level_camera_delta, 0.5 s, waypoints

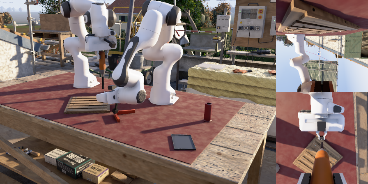R -197 241 1534, 5 100 -5, -68 0 -73, 34. L -181 456 1521, -72 16 68, -69 -1 -73, 2. Camera 1341, 0 28 96, 100 -1 0

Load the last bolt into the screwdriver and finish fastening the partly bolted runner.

R500499500500500500490 L492501507502499500498
